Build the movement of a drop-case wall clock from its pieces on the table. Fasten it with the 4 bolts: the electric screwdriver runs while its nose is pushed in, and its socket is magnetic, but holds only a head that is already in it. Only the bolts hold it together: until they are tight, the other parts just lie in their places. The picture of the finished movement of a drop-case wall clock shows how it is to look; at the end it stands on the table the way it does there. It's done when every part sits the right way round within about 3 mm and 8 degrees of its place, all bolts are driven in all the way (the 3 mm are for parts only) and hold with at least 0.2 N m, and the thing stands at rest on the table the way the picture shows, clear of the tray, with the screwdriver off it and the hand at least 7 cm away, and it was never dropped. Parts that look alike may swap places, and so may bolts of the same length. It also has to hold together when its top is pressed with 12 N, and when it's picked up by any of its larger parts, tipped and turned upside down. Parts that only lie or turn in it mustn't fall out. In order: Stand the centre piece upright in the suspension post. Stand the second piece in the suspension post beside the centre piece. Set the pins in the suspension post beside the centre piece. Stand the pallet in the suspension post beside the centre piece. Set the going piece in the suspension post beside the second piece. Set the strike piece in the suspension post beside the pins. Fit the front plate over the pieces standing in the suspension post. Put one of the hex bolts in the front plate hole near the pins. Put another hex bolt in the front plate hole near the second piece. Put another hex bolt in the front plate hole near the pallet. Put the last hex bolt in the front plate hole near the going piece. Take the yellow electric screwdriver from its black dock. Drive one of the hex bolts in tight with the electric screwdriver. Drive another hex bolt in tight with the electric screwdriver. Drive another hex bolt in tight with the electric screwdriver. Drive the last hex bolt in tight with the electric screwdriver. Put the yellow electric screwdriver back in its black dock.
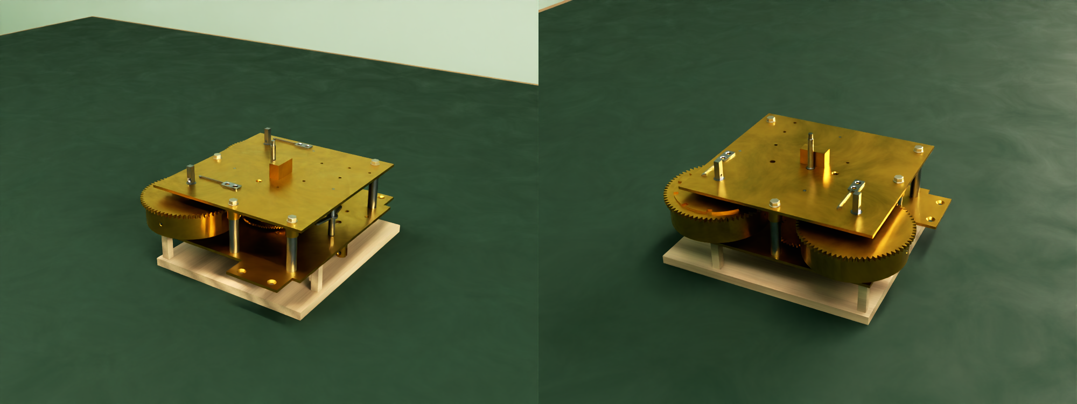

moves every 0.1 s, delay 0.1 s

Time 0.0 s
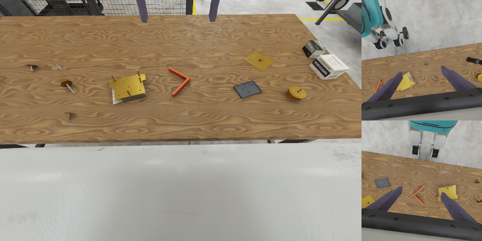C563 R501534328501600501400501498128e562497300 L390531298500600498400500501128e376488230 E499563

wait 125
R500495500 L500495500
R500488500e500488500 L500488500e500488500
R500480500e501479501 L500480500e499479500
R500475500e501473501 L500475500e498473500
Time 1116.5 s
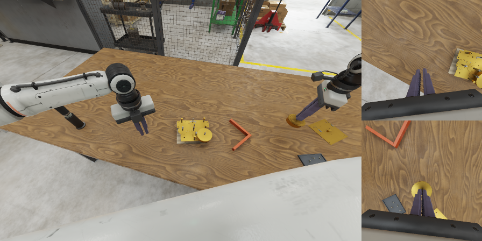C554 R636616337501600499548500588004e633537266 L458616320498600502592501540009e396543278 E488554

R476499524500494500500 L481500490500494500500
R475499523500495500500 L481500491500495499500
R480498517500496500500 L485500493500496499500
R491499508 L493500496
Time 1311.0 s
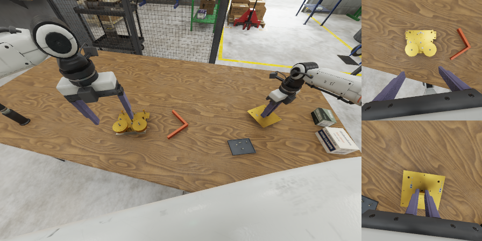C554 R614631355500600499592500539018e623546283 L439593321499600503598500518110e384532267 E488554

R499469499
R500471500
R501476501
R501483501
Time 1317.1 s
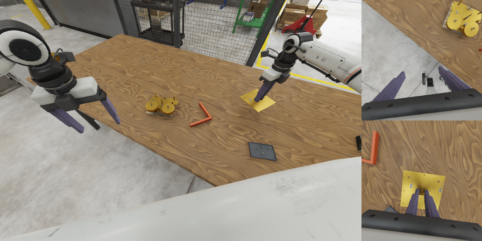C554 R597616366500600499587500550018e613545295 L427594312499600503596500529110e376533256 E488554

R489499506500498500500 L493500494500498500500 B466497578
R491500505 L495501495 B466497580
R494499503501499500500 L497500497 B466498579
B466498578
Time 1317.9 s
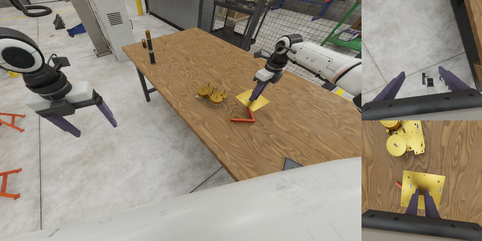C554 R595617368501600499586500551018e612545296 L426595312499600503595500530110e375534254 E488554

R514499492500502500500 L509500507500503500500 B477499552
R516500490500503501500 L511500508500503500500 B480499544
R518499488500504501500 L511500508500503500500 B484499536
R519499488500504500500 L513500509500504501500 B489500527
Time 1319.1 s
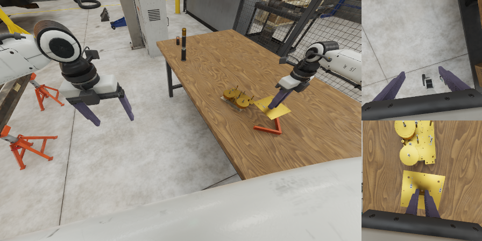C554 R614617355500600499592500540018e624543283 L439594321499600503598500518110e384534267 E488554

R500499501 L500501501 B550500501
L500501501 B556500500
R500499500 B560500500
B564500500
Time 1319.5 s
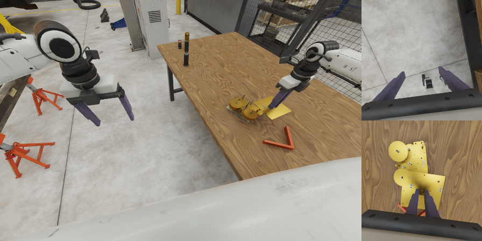C554 R614617355500600499592500540018e624543282 L439595321499600503598500518110e384534267 E488554

B567500500
B569500500
B569500501
B569500501
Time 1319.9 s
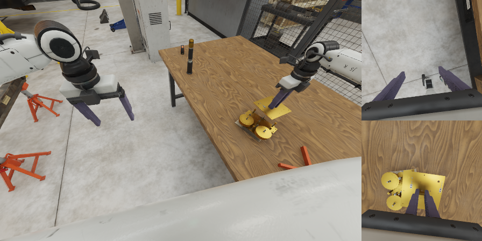C554 R614617355500600499592500540018e624543282 L439595320499600503598500518110e384534267 E488554

B567500500
B565500500
B561500500
B557500500
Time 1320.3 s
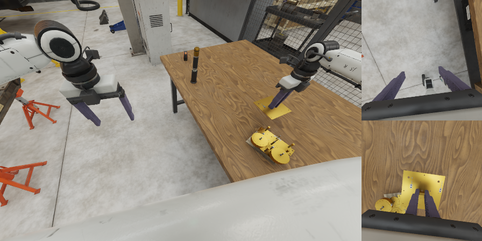C554 R614617355500600499592500540018e624543282 L439595320499600503598500518110e384534267 E488554

B551500500
B545500500
B538500500
B530500500
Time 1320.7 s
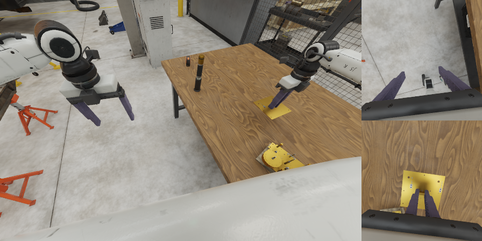C554 R614617355500600499592500540018e624543282 L439595320499600503598500518110e384534267 E488554

B522500501
B514500501
B506500499
R501499498 L501499500500501500500 B501500495
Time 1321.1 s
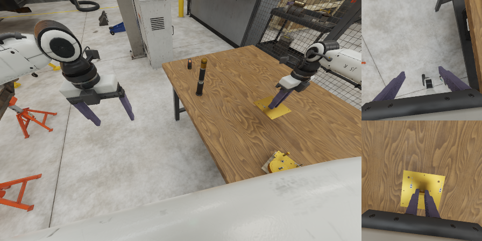C554 R614617355500600499592500540018e624543282 L439595320499600503598500518110e385534267 E488554

R505498495501501500500 L504499501 B500500488
R511499491500502500500 L508500504500502500500 B502500480
R516500488500503501500 L511500507500503500500 B503500471
R517500486500504501500 L513500508500504500500 B504500463
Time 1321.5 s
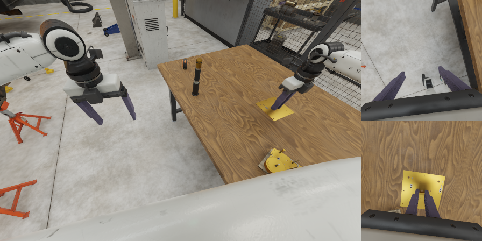C554 R618617352500600499593500537018e626542278 L442595322500600502599500515110e387534270 E488554

R517499484500504500500 L513500507500504500500 B505500456
R516498485500503500500 L513500507500503500500 B506500449
R515499486500503500500 L512500507500503500500 B507500443
R514499486500503500500 L512500506501503500500 B507500437
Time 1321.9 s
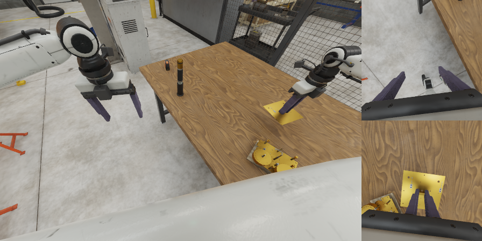C554 R626617345500600500595500532018e630540272 L448595326500600502600500509110e392534274 E488554

R513499487499503500500 L511500505501503500500 B507500432
R512499488499503500500 L510499504500503500500 B507499427
R511499490500502500500e505500490 L509500504500502500500 B508499424
R509499492500502500500 L508500503501502500500e505497504 B508499421
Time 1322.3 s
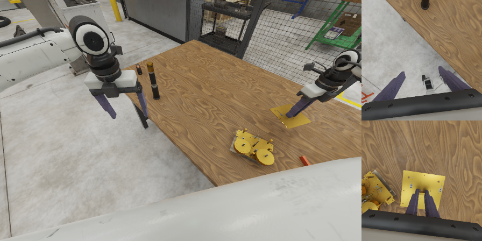C554 R631616340500600499596500528018e632538267 L452594328500600502600500505110e395534277 E488554

R506498493e503500493 L505499502 B508500419
R503499494500501500500 L503499502501501500500e503497502 B509500418
R502500496 L502501501 B509499419
B509499420
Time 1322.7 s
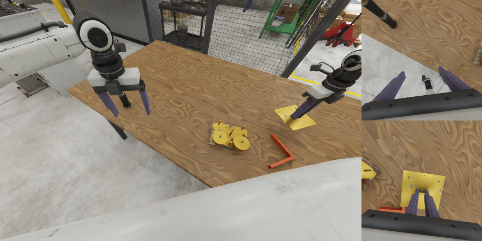C554 R633615338500600499596500527018e633537265 L454593329500600503600500504110e397532278 E488554

R500499501 B508499421
R498499502 L498500498 B507500424
R496499504500499500500 L496500497500499500500 B507500428
R493499505 L494500497 B507500432
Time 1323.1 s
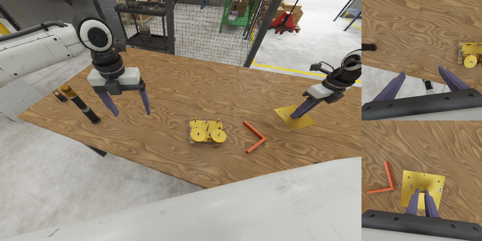C554 R632616339500600499596501527018e632538266 L453593328499600503600501504110e396532278 E488554

R492498507500498499500 L493500497500498499500 B507499437
R491499509 L492500497500498500500 B506499442
R490499511500498500500 L491500496500498500500 B506500449
R488499512500497500500 L490500495500497500500 B505500456
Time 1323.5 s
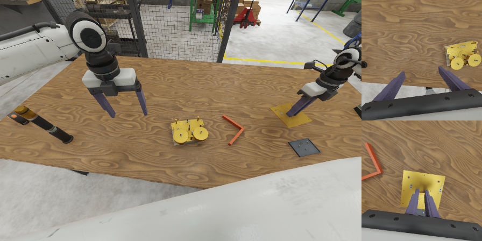C554 R628616343500600499595500530018e631539270 L450593327499600503600500507110e393532276 E488554

R485498513500496500500 L488500494500497500500 B504500464
R484498514501497500500 L488500493500497500500 B503500472
R484499514501497500500 L487500493500496500500 B502500480
R483499515500496500500 L486500493500496500500 B501500488
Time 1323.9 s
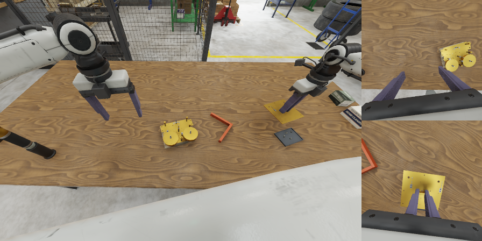C554 R622616349500600500594500535018e628540275 L445593324499600503599501512110e389533272 E488554

R483499515500496500500 L486500492500497500500
R484499514500497500500 L488500492500497499500
R488498510500498500500 L491500494500497499500
R493499505 L495500497
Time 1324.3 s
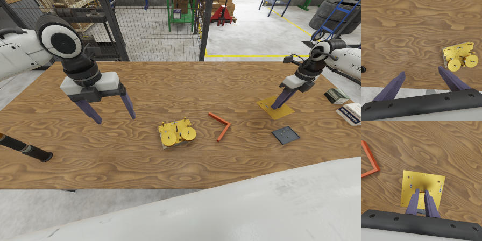C554 R615615354500600499592500539018e625542282 L440593321500600503599500517110e385533268 E488554

R498499502
hold
R500499500
L499500500
R499499500500499500500 L499500499
hold
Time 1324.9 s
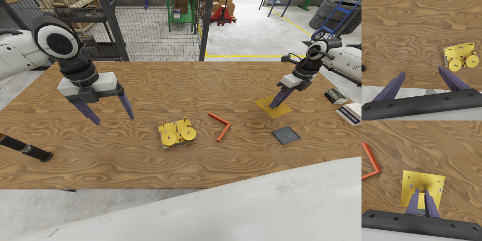C554 R614615355500600499592500539018e624542282 L439593321500600503598500517110e384533267 E488554

R500499500500500500500 L500500500
R501499500500501500500
hold
hold
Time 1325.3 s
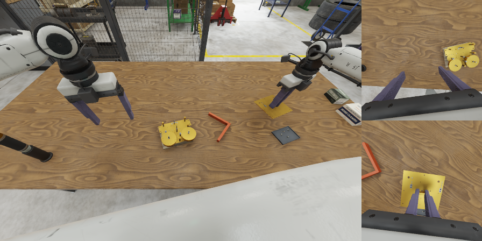C554 R615615355500600499592500539018e624542282 L439593321500600503598500517110e384533267 E488554

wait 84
R498499499500499500500
R494499498500496500500
R488499497500491500500
R480499496500485500500
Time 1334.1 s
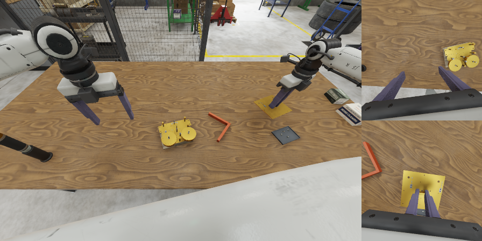C554 R613615354500600499590500543018e624542282 L439593321500600503598500517110e384533267 E488554

R472499494500480500500
R463499492500474500500
R457498490500470501500
R453498489500467501500
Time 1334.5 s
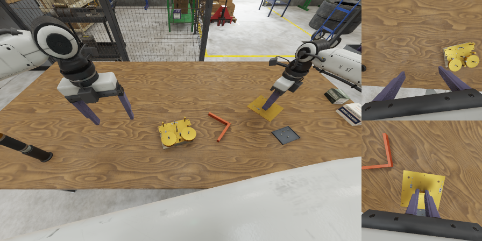C554 R600616351501600500570500571018e624543282 L439593321500600503598500517110e384533267 E488554

R451499489499467500500
R452499491499467500500
R452499492500466501500
R453498492500466501500
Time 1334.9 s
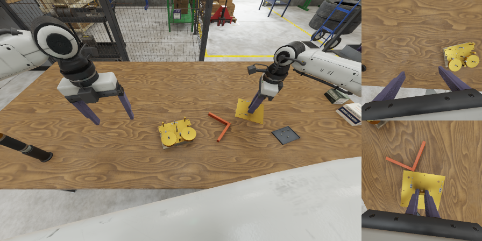C554 R580615346501600499526500596018e621545287 L439593321500600503598500517110e385533267 E488554

R453497491500467500500
R452498492500467500500e482501520
R451499492499466501500
R453498492499466501500
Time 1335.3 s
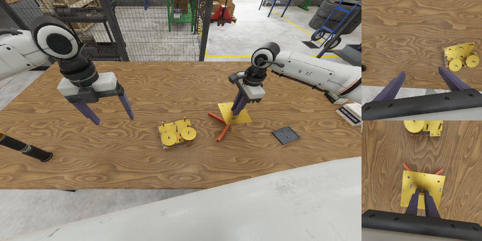C554 R561615343501600500475500597018e613545295 L439593321500600503598500517110e384533267 E488554

R454497491500467500500
R453497490501467500500
R452497490500467501500
R452498491500466501500
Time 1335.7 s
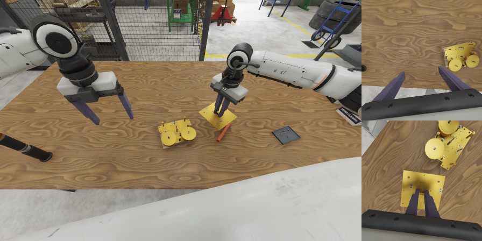C554 R541614340501600500430501572018e601547304 L439593321500600503598500517110e385533267 E488554

R452499491500466500500
R453498490500467500500
R454497490500467500500
R453498490500467501500
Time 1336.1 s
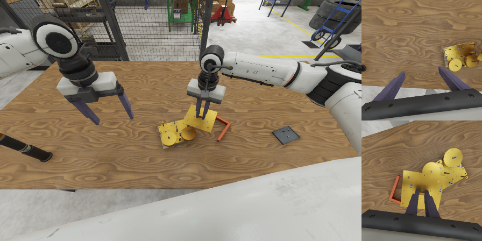C554 R521613337501600500404501528018e586548311 L439593321500600503598500517110e385533267 E488554

R455501491500469501500
R461503492500474500500
R469505493501480500500
R478505495501485501500
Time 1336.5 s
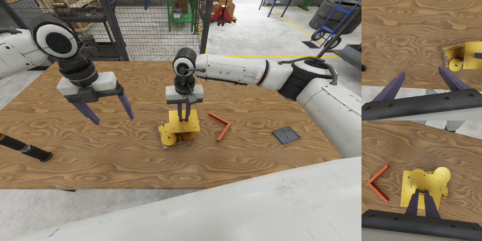C554 R502614334501600500401501484018e571548315 L439593321500600503598500517110e385533267 E488554

R487505496500490501500
R494504498
R498503499500499500500
hold
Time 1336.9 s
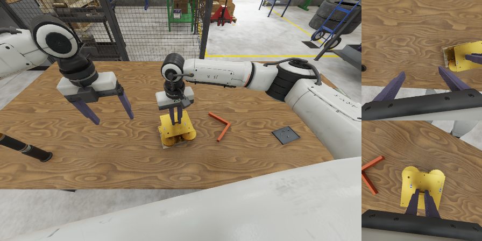C554 R497617334500600501404500472018e568549315 L439593321500600503598500517110e384533267 E488554

hold
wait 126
R500500499
R500501499
R500504499
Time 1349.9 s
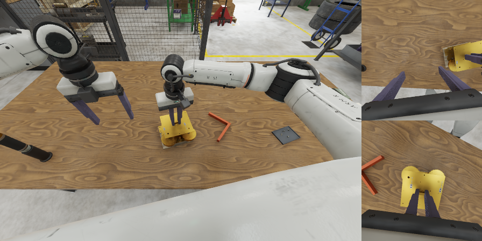C554 R497617333500600501404501472018e568550315 L439593321500600503598500517110e384533267 E488554

R500506499
R500507498
R500506498
R500504499
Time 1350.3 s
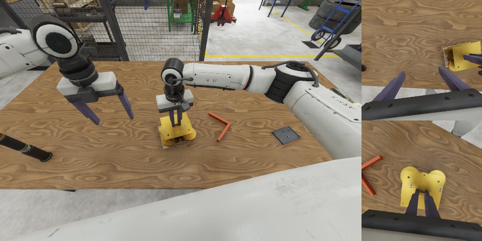C554 R497620333500600501404501472018e568551315 L439593321500600503598500517110e384533267 E488554

R500503500
R501502501
R500501500
R500501500
